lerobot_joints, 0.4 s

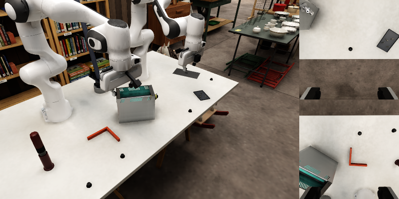R joints 9 -4 6 118 0 66 15, 574 -223 370, 0 0 -100, 0 -100 0, 80. L joints 7 1 4 119 0 61 11, 598 257 321, -2 0 -100, 0 100 0, 80. Camera 1175 -676 847, -57 58 -58, 72 70 0
{"right_j1.pos": 8.8, "right_j2.pos": -4.1, "right_j3.pos": 6.0, "right_j4.pos": 117.6, "right_j5.pos": 0.5, "right_j6.pos": 66.5, "right_j7.pos": 14.5, "right_grip.pos": 100, "left_j1.pos": 6.6, "left_j2.pos": 1.1, "left_j3.pos": 4.1, "left_j4.pos": 118.8, "left_j5.pos": 0.1, "left_j6.pos": 60.7, "left_j7.pos": 10.5, "left_grip.pos": 100}

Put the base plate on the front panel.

{"right_j1.pos": 8.8, "right_j2.pos": -4.1, "right_j3.pos": 6.0, "right_j4.pos": 117.6, "right_j5.pos": 0.5, "right_j6.pos": 66.5, "right_j7.pos": 14.5, "right_grip.pos": 100, "left_j1.pos": 3.2, "left_j2.pos": -3.4, "left_j3.pos": 0.6, "left_j4.pos": 126.2, "left_j5.pos": 0.4, "left_j6.pos": 62.7, "left_j7.pos": 2.4, "left_grip.pos": 100}
